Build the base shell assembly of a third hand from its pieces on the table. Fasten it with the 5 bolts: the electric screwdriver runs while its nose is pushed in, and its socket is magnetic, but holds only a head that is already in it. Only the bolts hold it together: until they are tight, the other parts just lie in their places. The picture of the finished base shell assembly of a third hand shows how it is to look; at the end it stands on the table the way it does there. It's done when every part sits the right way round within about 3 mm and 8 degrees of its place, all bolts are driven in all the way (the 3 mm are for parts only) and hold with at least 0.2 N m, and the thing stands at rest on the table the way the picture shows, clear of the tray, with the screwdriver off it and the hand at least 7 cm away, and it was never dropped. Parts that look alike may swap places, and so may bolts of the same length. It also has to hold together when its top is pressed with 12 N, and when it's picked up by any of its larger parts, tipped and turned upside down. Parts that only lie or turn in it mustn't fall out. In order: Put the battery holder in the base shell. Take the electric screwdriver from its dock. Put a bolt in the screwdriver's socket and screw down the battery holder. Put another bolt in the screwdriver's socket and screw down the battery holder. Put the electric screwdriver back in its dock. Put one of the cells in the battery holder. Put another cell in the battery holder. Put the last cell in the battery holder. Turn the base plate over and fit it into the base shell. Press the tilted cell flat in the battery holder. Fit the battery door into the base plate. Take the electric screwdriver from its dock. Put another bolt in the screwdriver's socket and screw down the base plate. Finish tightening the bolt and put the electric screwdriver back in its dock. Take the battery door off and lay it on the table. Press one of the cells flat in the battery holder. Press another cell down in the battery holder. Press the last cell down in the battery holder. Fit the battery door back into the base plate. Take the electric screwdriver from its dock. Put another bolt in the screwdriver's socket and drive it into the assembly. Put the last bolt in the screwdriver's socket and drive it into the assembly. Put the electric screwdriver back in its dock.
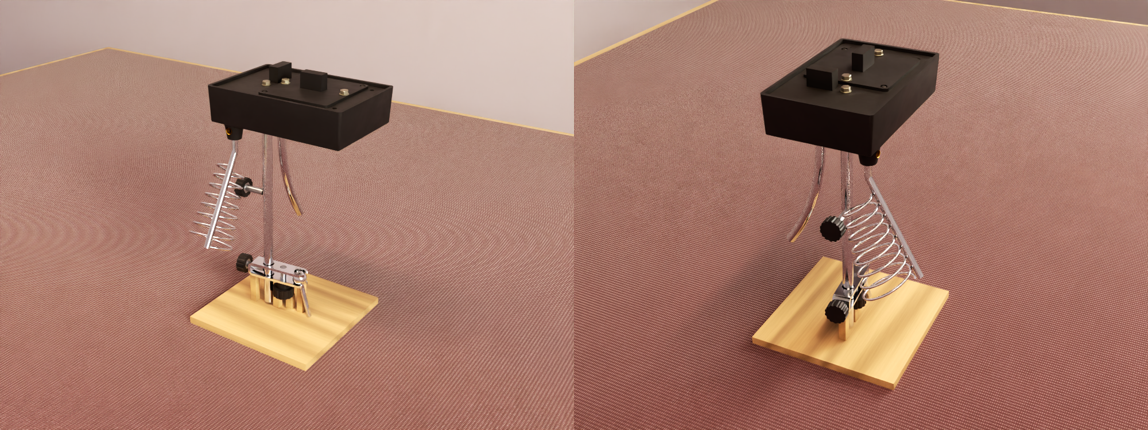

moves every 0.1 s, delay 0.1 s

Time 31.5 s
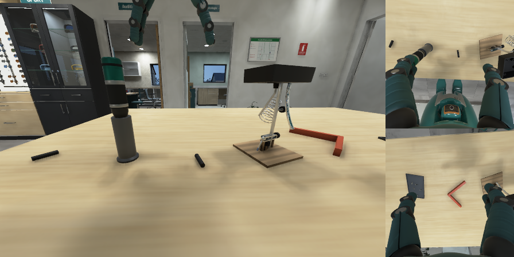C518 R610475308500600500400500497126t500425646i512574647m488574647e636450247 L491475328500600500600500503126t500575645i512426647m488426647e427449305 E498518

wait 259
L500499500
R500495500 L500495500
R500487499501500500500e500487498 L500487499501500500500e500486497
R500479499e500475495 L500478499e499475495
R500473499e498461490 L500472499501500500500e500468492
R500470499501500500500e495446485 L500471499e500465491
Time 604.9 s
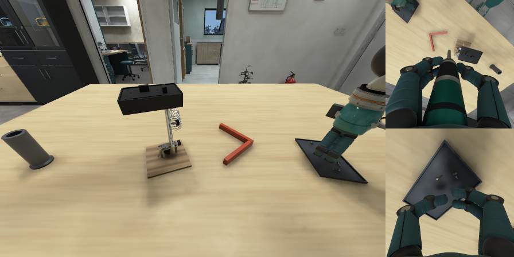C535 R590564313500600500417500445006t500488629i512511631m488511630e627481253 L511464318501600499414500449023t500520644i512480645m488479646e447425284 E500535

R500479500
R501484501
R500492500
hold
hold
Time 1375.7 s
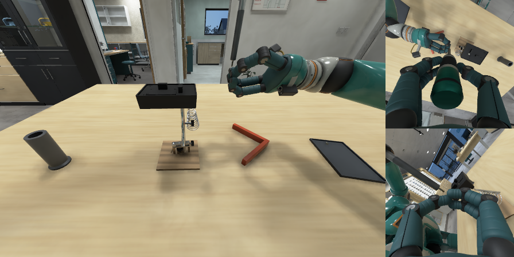C535 R519515321401497490491578562000t500495629i512503630m488504630e605515257 L520473322500600497406499465025t500521645i512479646m488478646e459432285 E500535

hold
hold
hold
hold
hold
hold
Lm500517494
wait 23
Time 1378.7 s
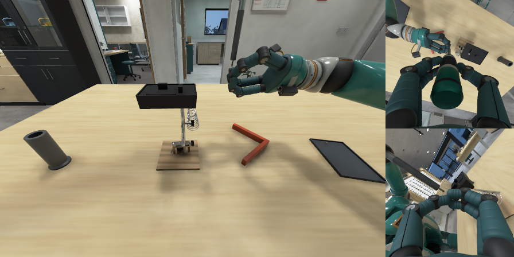C535 R519515321401497490491578562000t500495629i512503630m488504630e605515257 L520473322500600497406499465025t500521645i512479646m488478646e459432285 E500535

hold
hold
hold
hold
hold
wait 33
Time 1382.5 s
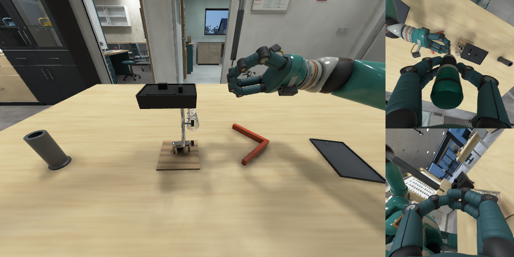C535 R519515321401497490491578562000t500495629i512503630m488504630e605515257 L520473322500600497406499465025t500521645i512479646m488478646e459432285 E500535

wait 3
R504507499501499499500 L491499499500499500500
R511517498504499497500 L479500498500497500500
R508527495511498493500t500500499i500501500m500499500 L465501498500495500500
R501534491520497489500t500496500i500504500m500503500 L455502496500495500500e450498502
R495538487525495486500t500493501i500507501m500506501 L450503495500494500500
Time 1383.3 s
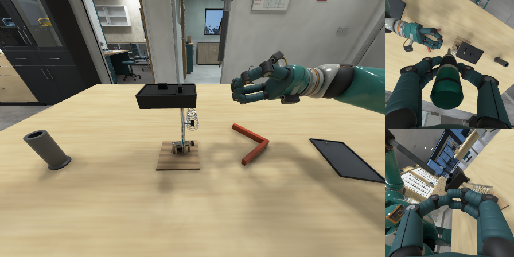C535 R522522320401503488494573568000t500495629i512503630m488504630e606516256 L511473322500600497408499462025t500521645i512479646m488478646e448432287 E500535

R494538485526495485500i500507501 L450502495499494500500
R495539484526495485500 L451502496499494500500
R496538484526495485500t500498500m500502500 L452502496500494500500e454501490
R495538484526496485500 L462507497500495500500
R493538484526496485500e509500489 L478514498
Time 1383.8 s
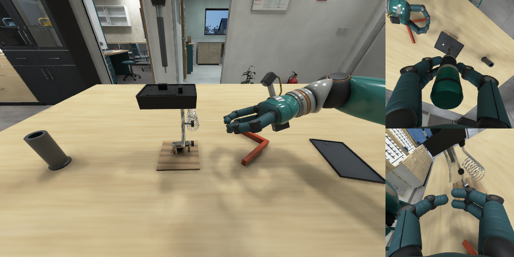C535 R520544312407535489501533594005t500489630i512511631m488510631e608517252 L484475319501600497413499451025t500520645i512479646m488478646e420433284 E500535

R485534487521496488500 L491513499
R476526491514498492500 L498505500
R468519495507499495500
R465514498
R470512499501500499500
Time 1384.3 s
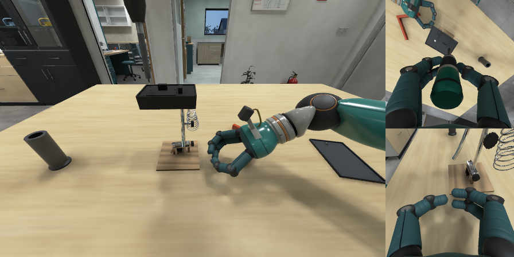C535 R510562306416555499499501600006t500488629i512511631m488511631e606520250 L478480319501600497414499450025t500520645i512479646m488478646e414436283 E500535

R477512499
R487507500
R495503500
hold
R500500500
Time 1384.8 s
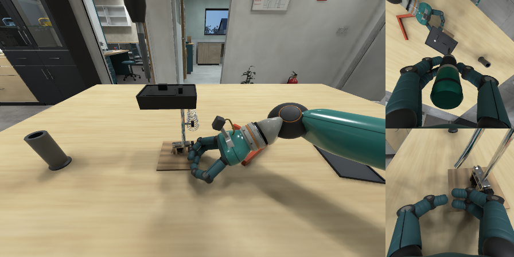C535 R499566306417555499499500600006t500488629i512511631m488511631e599524253 L478480319501600497414499450025t500520645i512479646m488478646e415436283 E500535

hold
hold
hold
hold
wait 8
R500501500
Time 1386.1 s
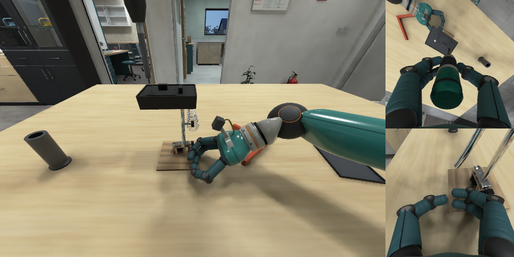C535 R499566306417555499499500600006t500488629i512511631m488511631e599524253 L478480319501600497414499450025t500520645i512479646m488478646e415436283 E500535

R500504500
R500506499
R501508499
R501510499m500501501
R501511499
